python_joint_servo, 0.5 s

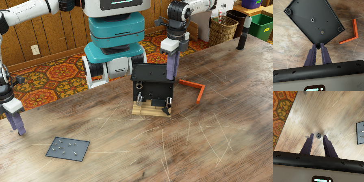R joints 51 79 -66 82 -95 75 -122, 405 -553 32, 0 0 -100, 83 55 0, 36. L joints 93 17 -82 74 90 -98 -91, 529 70 219, 0 -1 -100, -52 85 -1, 17. Torso joints 348. Base. Camera 1245 -359 798, -73 28 -63, 37 93 -1
right.servo_j([0.896, 1.379, -1.156, 1.424, -1.656, 1.306, -2.124])
right.gripper.move(0.036)
left.servo_j([1.617, 0.295, -1.432, 1.297, 1.573, -1.715, -1.591])
left.gripper.move(0.017)
torso.move(0.348)
base.move(0.000, 0.000, 0.000)

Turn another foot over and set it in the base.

right.servo_j([0.892, 1.376, -1.158, 1.422, -1.658, 1.299, -2.123])
left.servo_j([1.615, 0.299, -1.432, 1.304, 1.572, -1.714, -1.588])
left.gripper.move(0.000)
